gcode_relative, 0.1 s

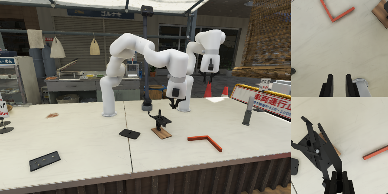R 484 60 220, -26 8 -96, 44 90 -5, 8. L 400 300 340, 0 -1 -100, -50 -87 0, 20. Camera 1206 -245 491, -94 18 -29, 18 98 2

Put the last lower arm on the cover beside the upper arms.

T1 G91 G1 X0.6 Y3.2 Z-8.0 A0.5 B0.5 C7.1 S0.2
T2 G91 G1 X-0.2 Y0.4 Z-0.2
